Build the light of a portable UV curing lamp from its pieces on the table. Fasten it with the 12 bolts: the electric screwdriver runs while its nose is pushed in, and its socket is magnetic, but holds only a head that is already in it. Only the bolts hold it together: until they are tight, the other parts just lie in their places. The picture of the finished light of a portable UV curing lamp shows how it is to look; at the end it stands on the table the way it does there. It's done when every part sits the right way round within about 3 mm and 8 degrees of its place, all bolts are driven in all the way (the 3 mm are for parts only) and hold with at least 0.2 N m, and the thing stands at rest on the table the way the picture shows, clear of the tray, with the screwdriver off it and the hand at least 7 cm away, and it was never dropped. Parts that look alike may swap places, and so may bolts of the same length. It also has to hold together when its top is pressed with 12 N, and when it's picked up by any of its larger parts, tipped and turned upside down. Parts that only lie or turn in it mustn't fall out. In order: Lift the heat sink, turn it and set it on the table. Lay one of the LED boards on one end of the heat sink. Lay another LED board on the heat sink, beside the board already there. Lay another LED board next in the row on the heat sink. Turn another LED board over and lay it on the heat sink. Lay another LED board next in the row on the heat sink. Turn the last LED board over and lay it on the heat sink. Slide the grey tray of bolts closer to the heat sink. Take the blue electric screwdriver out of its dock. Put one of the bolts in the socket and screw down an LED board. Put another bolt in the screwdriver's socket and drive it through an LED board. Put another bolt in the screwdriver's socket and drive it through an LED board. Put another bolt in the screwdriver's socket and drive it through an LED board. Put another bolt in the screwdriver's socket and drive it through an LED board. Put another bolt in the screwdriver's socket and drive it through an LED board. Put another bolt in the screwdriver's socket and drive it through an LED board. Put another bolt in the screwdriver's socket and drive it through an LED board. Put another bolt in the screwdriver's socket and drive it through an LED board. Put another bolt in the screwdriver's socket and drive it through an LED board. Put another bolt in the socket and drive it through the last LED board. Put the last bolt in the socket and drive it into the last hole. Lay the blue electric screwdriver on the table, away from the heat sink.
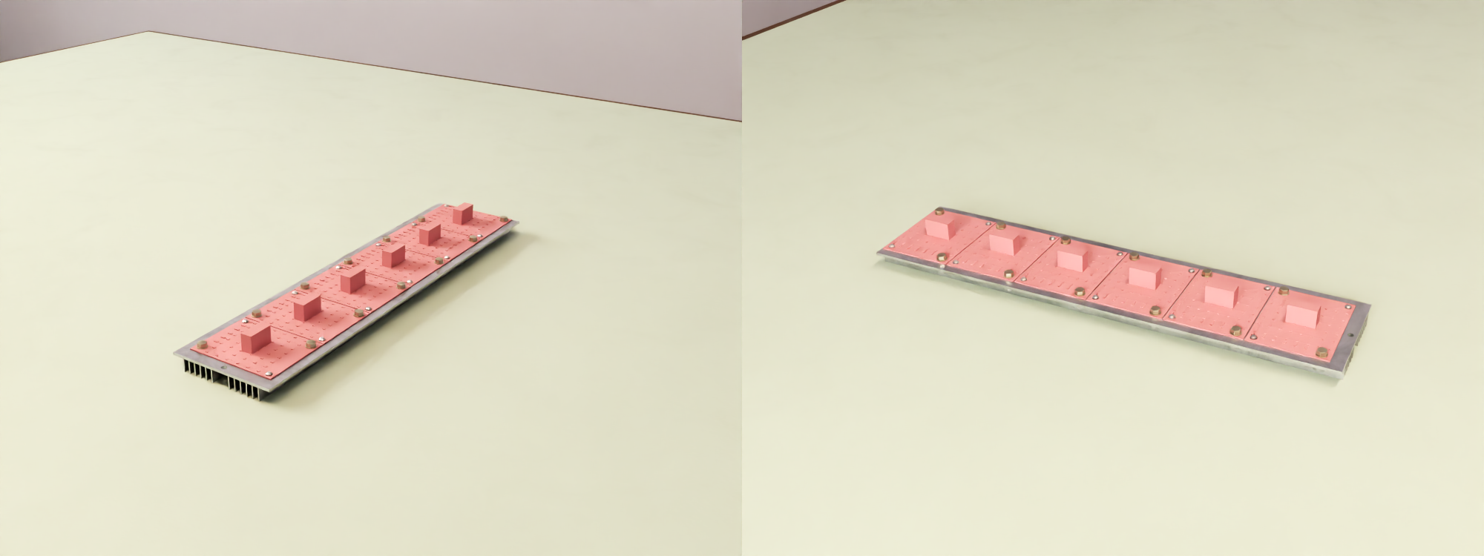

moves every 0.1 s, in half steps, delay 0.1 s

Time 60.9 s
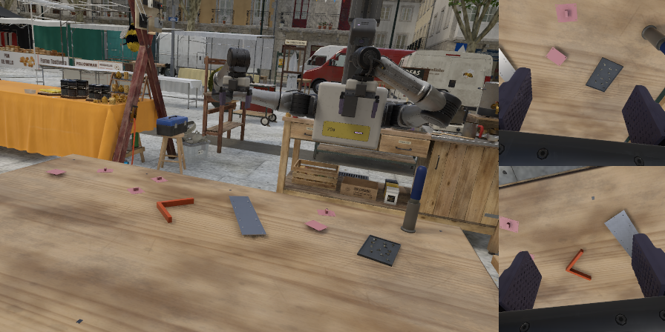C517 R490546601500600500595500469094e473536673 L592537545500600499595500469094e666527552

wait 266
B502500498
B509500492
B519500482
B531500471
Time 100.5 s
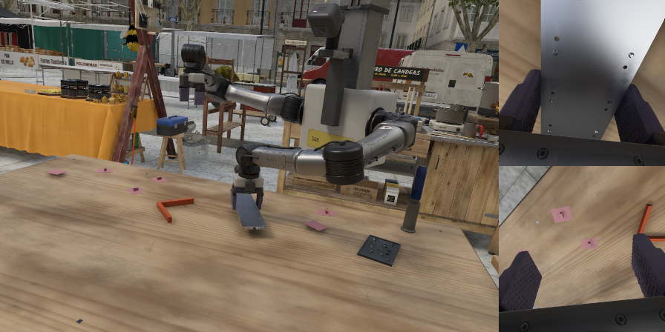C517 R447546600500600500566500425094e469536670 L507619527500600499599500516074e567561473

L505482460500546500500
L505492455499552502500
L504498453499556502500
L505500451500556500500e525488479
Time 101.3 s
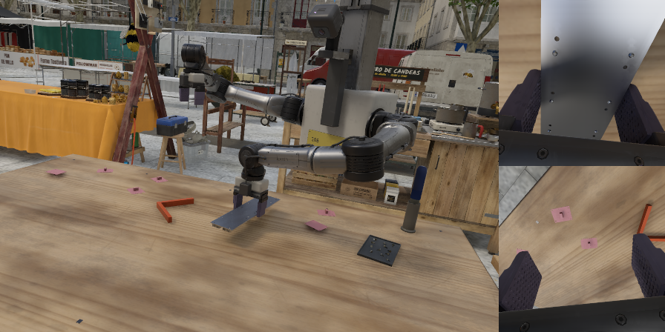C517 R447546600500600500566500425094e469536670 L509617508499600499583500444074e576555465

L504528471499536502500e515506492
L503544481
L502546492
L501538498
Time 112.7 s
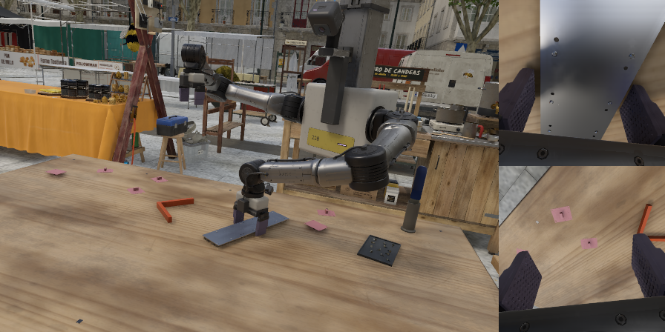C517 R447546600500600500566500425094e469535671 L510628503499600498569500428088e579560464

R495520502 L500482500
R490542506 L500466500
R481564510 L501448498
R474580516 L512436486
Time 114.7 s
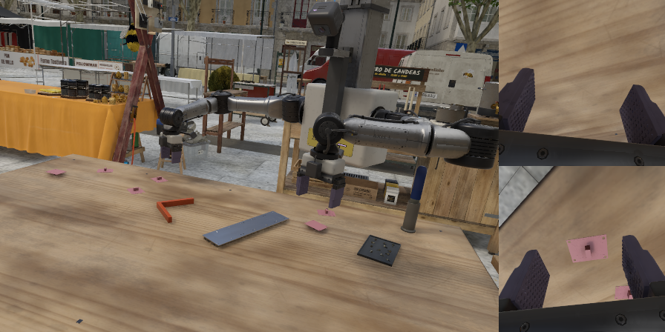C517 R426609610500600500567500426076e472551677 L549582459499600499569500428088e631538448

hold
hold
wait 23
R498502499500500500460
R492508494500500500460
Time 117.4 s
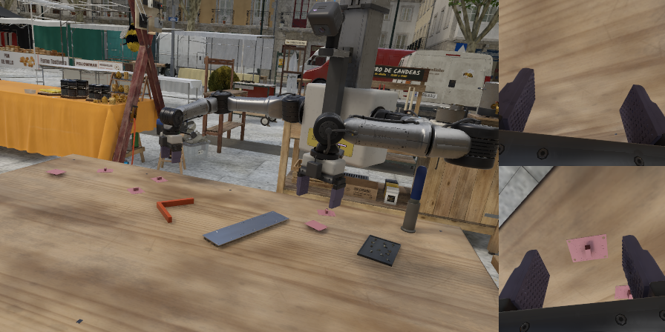C517 R426609610500600500567500426076e472551677 L549583458499600499569500428088e631538448

R485518485500500500460
R476530476
R471542469500502500462
R466552466
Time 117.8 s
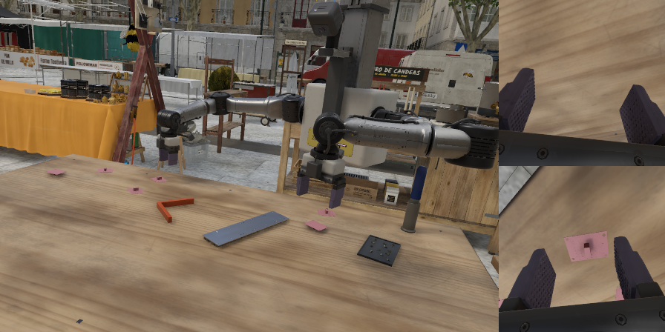C517 R423612607500600500567500426057e470553673 L549583459499600499569500428088e631538448

R468552470e479516453
R480544483
R490530493
R498526499
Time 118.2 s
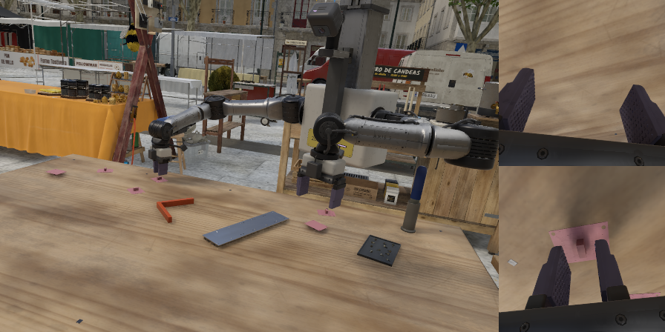C517 R417622601501600500566500425028e466557664 L549583458499600499569500428088e631538448

R500524500
R500518500
R500510500
hold
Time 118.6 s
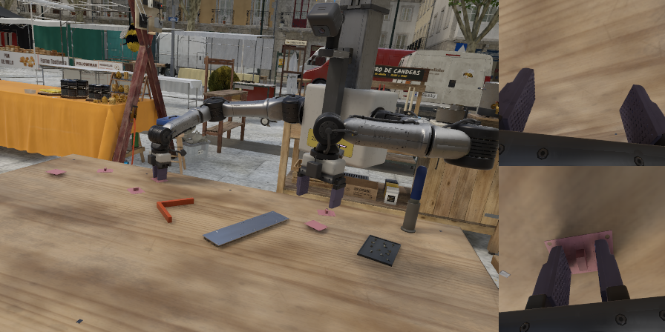C517 R417627601501600500566500425028e466558663 L549583458499600499569500428088e631538448

R499502502
R500500500500500500472
R500500500
hold
hold
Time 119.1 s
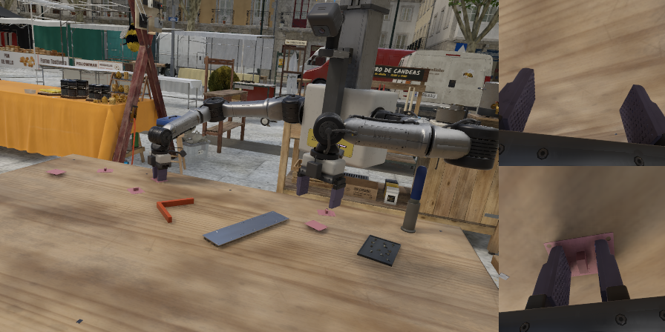C517 R417628602500600500566500425028e466559663 L549583459499600499569500428088e631538448

hold
hold
hold
hold
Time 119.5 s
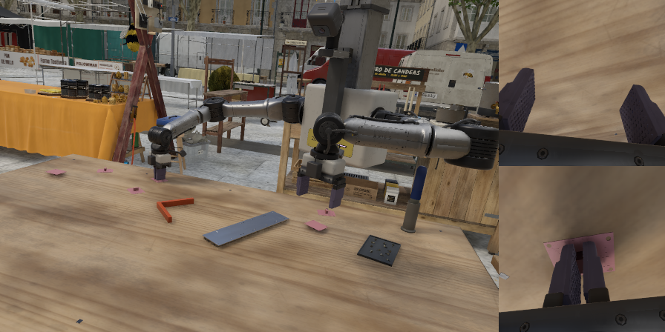C517 R417628602500600500566500425007e466559663 L549583458499600499569500428088e631538448

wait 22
R500492500
R500480500
R499458497
R500438496
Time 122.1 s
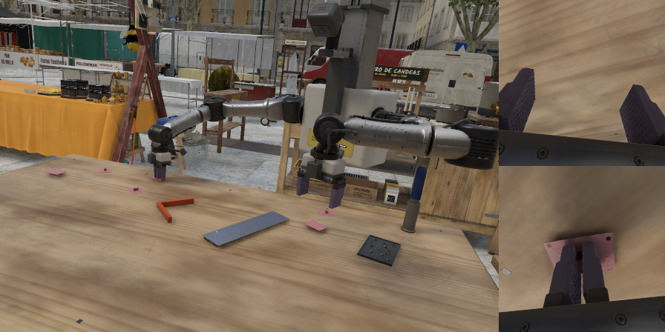C517 R417625601500600500566500425007e466558663 L549583458499600499569500428088e631538448

R510436476
R527446453500498500500
R542468427
R552488414
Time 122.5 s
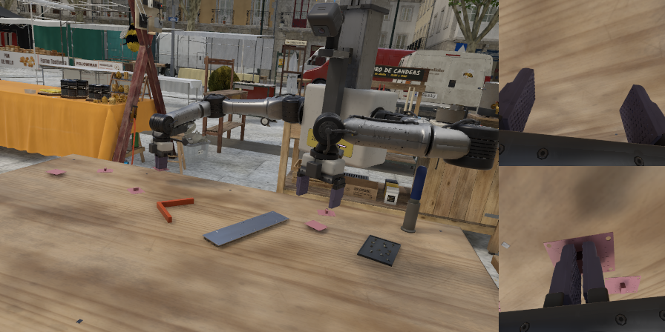C517 R420613595500600500567500426007e465555663 L549583459499600499569500428088e631538448

R555502407500498500500
R556504405e482502443
R555502407 Le500494500
R553498408e487504434
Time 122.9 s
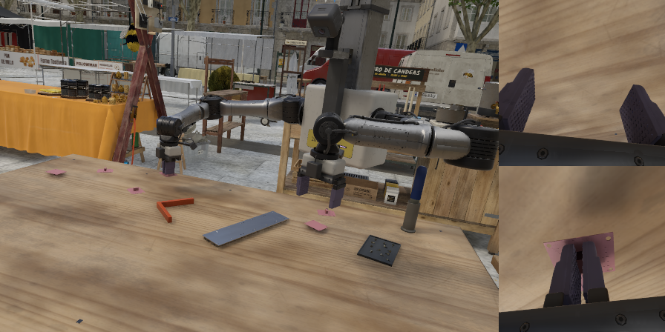C517 R432613576500600500567500426007e462555653 L549583458499600499569500428088e631538448

R553498408
R553504408498498499500 L500504500
R553498408
R550500409
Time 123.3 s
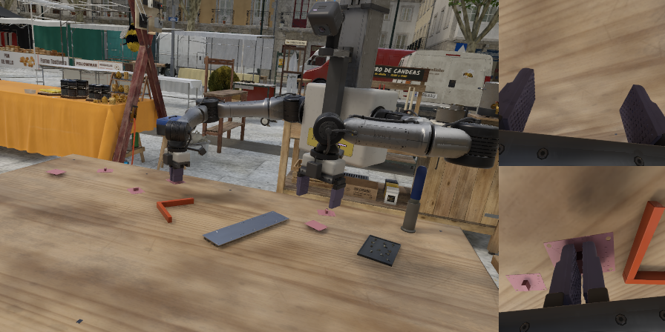C517 R443613557500600500568500427007e460557639 L549583459499600499569500428088e631537448

R550500409
R553498408499498502500
R554498409e507498413
R554498409
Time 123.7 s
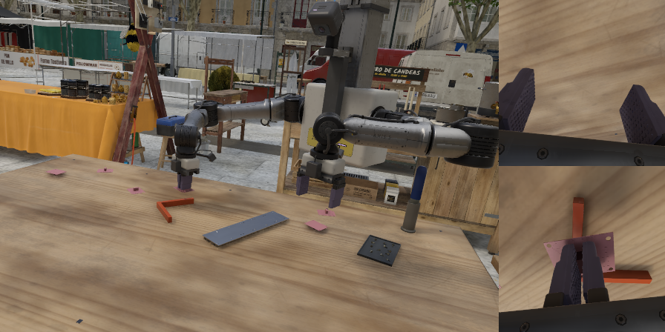C517 R454613538499600499569500427007e460558622 L549582459499600499569500428088e631537448

R553500408
R554500409
R554502409500498500500
R553502408
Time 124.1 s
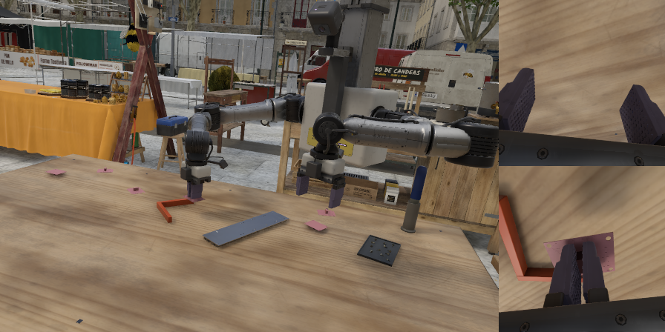C517 R466613519499600499569500427007e463559603 L549583459499600499569500428088e631537448

R552502405
R552500405
R554500406497498501500
R553500408
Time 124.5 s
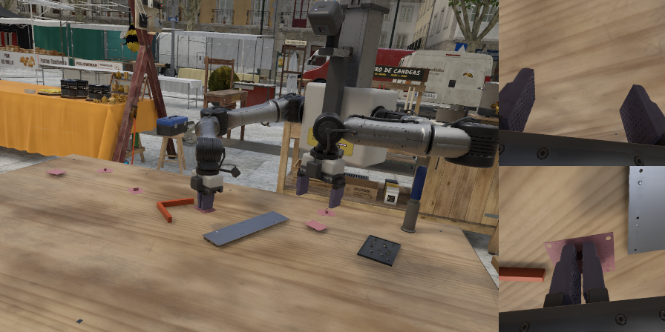C517 R477613499500600500569500428007e472559584 L549582459499600499569500428088e631537448

R551504411
R548510417
R532526442
R514540473
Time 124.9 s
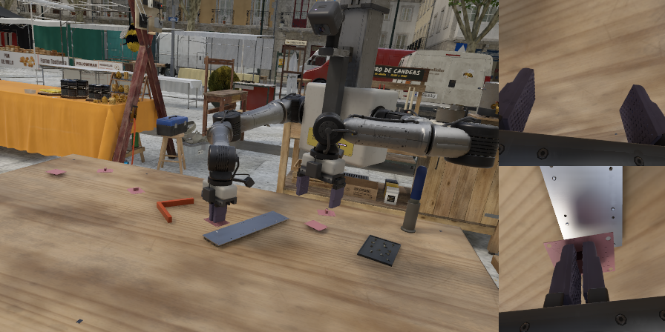C517 R487614481500600499570499428007e485560566 L549582458499600499569500428088e631537448

R499538497
R495526504
R496514503
hold
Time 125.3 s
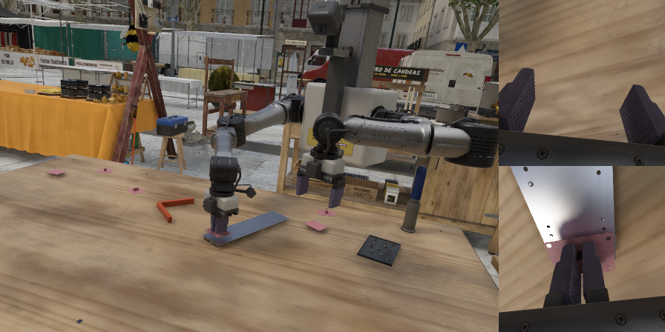C517 R488621480499600499570500428007e490563562 L549583459499600499569500428088e631537448

hold
hold
hold
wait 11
R500504500
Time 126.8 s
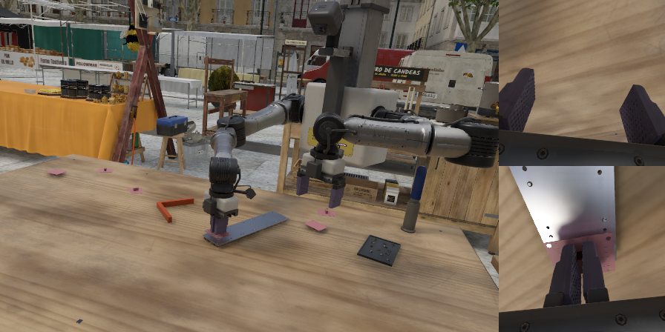C517 R488621480499600499570499428007e489564562 L549582459499600499569500428088e631537448

R498510499503498499500
R500514500
R500512500
R500510500
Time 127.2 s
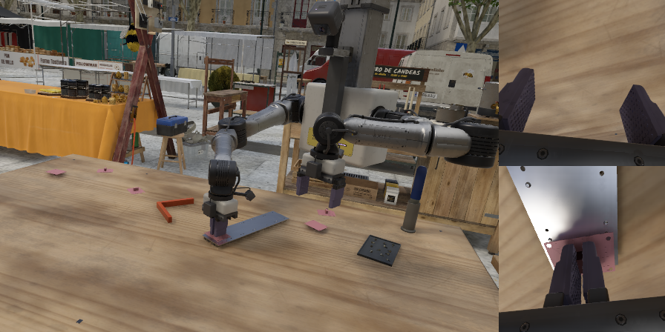C517 R487623480500600500570500429007e491564561 L549582458499600499569500428088e631537448

R500508500
R500508500
R500508500
hold
